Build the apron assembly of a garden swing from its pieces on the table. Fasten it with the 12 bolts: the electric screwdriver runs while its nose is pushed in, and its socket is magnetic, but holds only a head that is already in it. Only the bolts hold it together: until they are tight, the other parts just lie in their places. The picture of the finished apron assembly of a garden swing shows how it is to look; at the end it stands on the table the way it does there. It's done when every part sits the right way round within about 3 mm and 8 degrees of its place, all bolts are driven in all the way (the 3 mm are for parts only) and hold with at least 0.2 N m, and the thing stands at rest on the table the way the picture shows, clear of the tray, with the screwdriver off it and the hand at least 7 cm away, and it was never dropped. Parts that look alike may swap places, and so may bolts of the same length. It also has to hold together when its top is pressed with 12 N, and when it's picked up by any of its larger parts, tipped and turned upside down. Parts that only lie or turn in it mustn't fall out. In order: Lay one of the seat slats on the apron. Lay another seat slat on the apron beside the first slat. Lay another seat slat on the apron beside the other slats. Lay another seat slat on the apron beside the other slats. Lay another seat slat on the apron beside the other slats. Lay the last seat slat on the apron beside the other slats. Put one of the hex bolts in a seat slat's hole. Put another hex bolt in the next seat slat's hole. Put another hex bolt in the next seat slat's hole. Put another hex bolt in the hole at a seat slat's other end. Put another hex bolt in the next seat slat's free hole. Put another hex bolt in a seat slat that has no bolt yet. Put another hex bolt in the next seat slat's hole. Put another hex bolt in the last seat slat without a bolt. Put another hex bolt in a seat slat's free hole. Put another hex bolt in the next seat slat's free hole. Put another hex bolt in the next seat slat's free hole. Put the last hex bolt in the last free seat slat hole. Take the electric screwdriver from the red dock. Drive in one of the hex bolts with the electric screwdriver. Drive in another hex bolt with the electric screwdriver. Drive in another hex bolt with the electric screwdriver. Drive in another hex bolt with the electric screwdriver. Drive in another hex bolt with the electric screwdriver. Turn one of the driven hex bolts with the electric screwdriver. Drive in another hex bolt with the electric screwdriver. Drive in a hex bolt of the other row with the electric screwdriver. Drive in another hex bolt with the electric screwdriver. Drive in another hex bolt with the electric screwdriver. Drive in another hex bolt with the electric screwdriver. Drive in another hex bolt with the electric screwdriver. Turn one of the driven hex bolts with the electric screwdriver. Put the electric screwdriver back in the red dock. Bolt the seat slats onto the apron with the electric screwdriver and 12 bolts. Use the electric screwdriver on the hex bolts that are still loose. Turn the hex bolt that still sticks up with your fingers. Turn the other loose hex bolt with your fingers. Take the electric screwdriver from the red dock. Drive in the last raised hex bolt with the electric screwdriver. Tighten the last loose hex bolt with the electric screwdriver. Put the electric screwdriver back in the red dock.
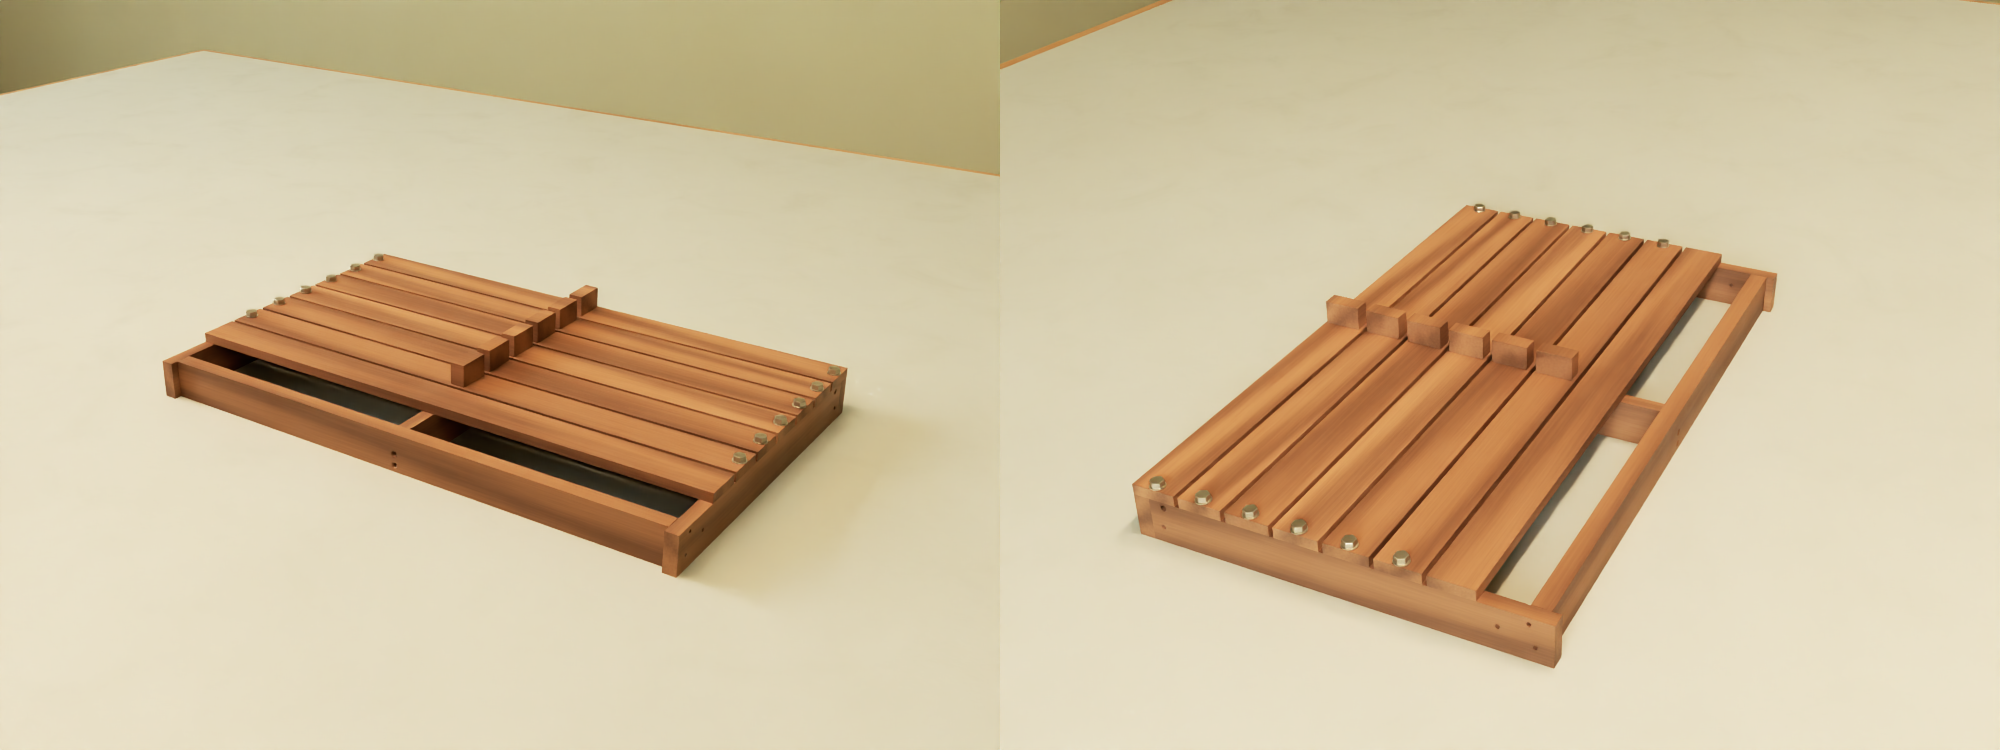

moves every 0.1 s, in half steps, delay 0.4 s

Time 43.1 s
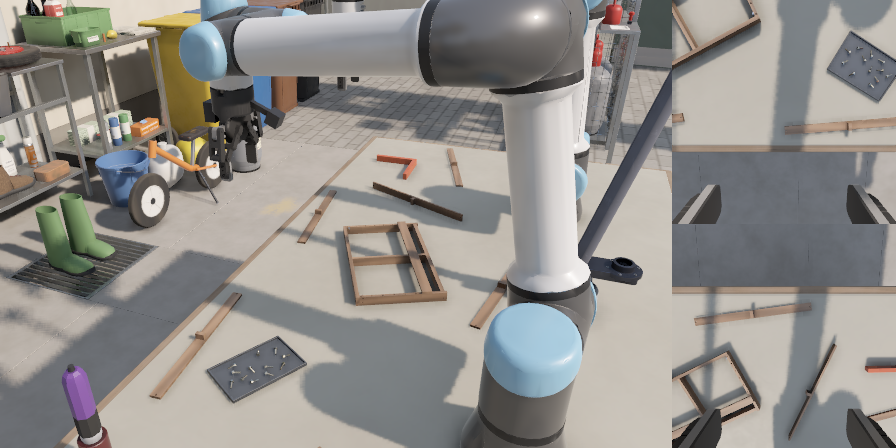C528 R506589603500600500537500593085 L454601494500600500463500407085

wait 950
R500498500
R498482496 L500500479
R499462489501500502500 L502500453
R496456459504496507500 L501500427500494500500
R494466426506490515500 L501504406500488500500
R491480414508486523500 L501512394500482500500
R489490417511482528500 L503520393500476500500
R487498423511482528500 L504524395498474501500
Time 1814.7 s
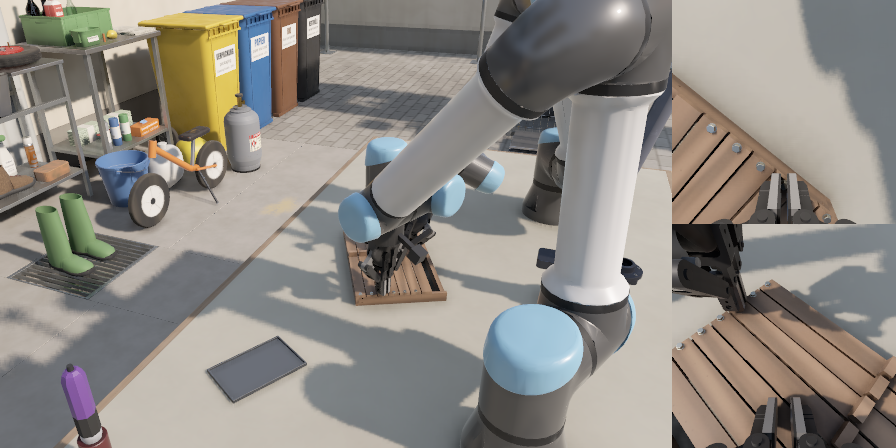C528 R531662518459578453425500566010 L522663488500600500430500429004

hold
hold
hold
hold
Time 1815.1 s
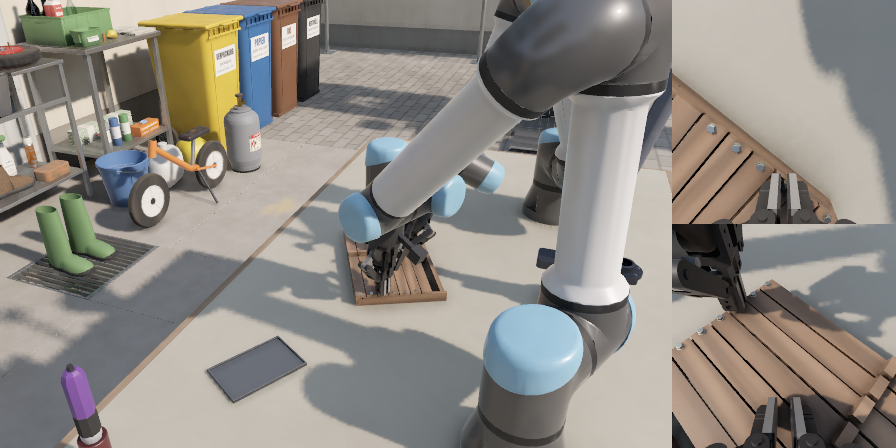C528 R531662518459578453425500566010 L522663488500600500430500429004

hold
hold
hold
hold
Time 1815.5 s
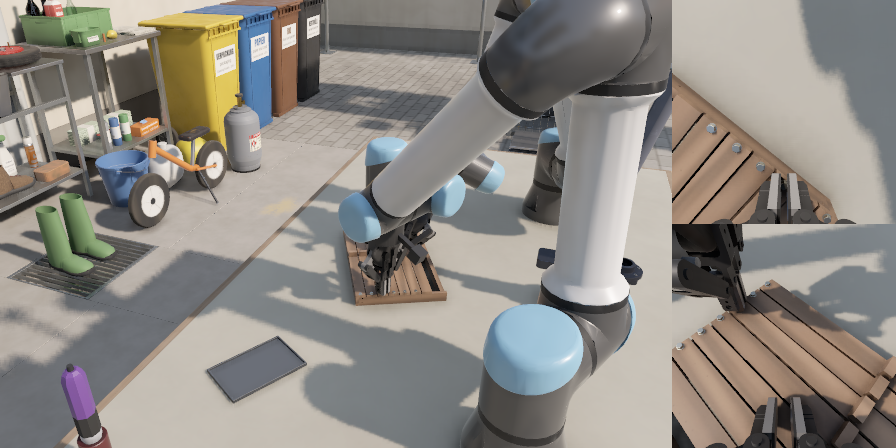C528 R531662518459578453425500566010 L522663488500600500430500429004

hold
hold
hold
hold
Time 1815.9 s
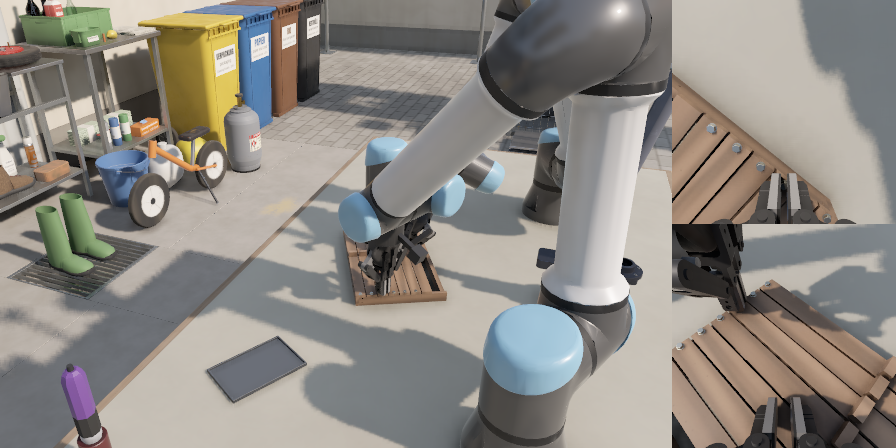C528 R531662518459578453425500566010 L522663488500600500430500429004

hold
L500502500500496500500
L500502500500490500500
L500502500500490500500
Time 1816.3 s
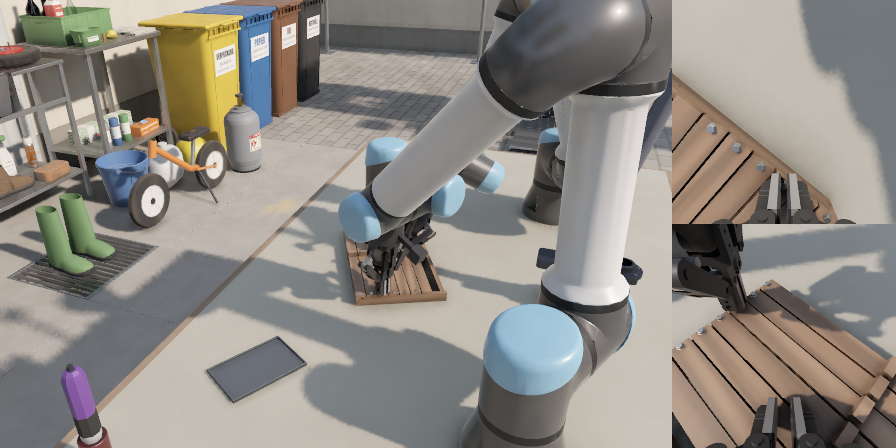C528 R531662518459578453425500566010 L522663488500600500430500429004

hold
hold
hold
L500504500
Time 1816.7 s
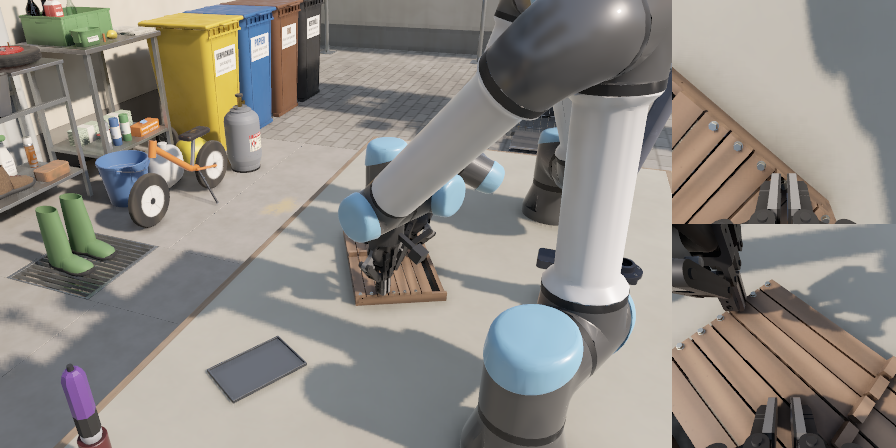C528 R531662518459578453425500566010 L522662488500600500433500426001

hold
hold
hold
hold
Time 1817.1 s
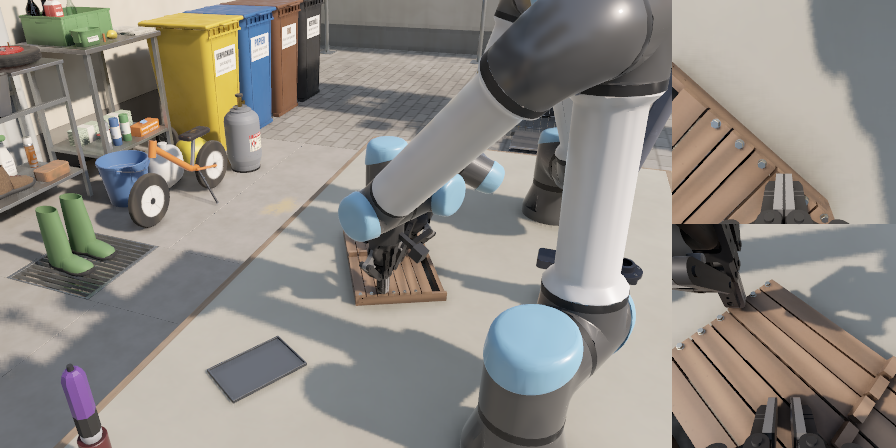C528 R531662518459578453425500566010 L522662488500600500434500425000

hold
hold
L500504500500498500500
L500504500500490500500
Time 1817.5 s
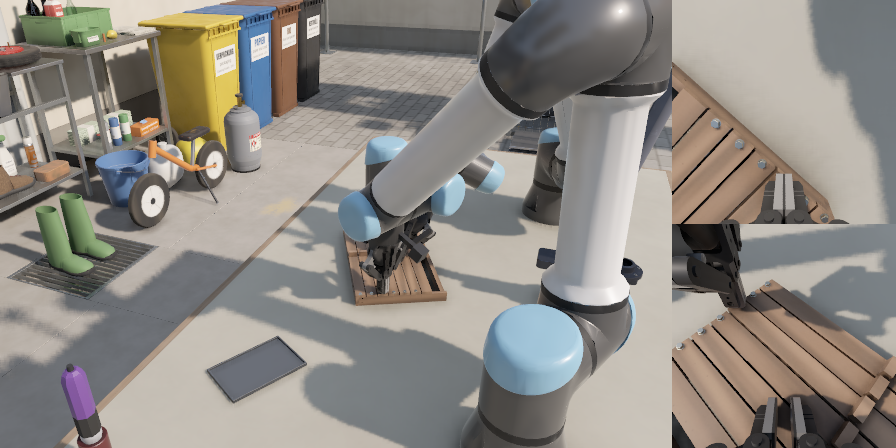C528 R531662518459578453425500566010 L522662488500600500434500425000

L500504500500486500500
hold
hold
hold
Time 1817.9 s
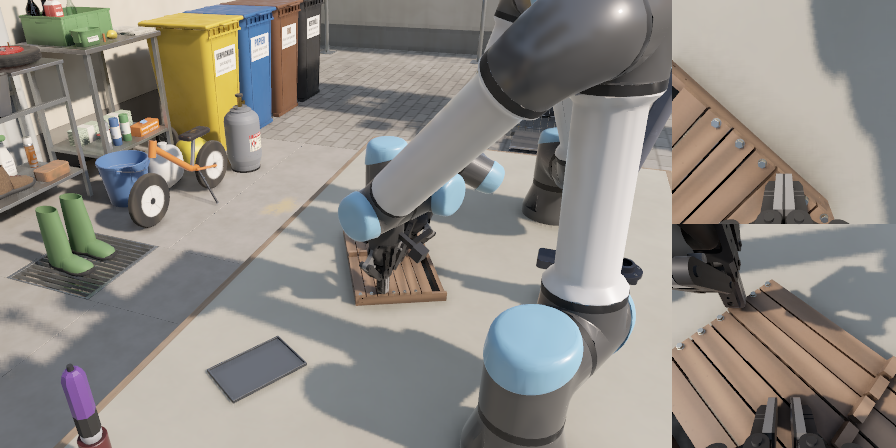C528 R531662518459578453425500566010 L522662488500600500436500423000

hold
hold
hold
hold
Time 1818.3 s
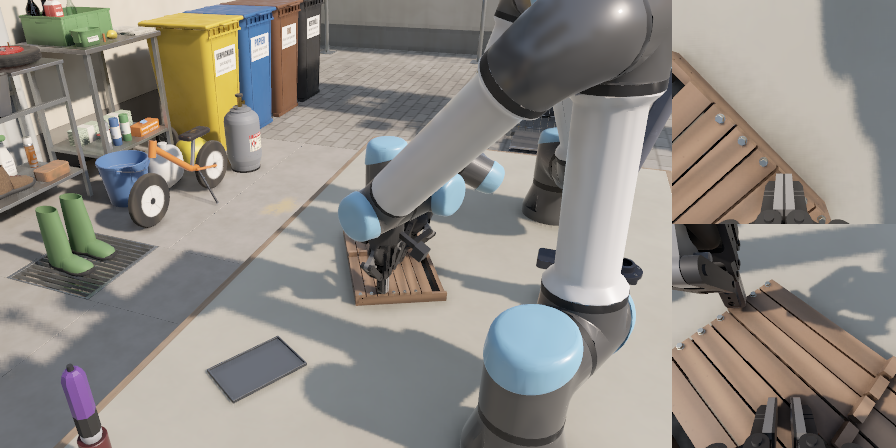C528 R531662518459578453425500566010 L522662488500600500439500421000

hold
hold
hold
L502504499500498500500
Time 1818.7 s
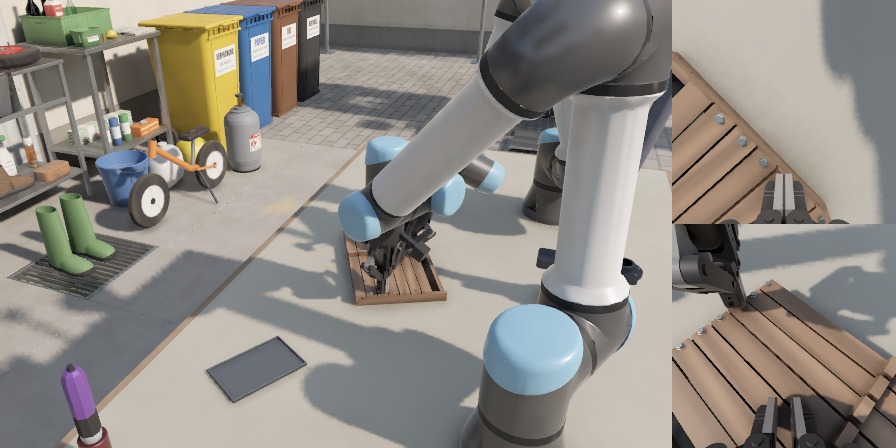C528 R531662518459578453425500566010 L522662488500600500439500421000

L502504499500490500500
L502504499499484498500
L500504500499486498500
hold
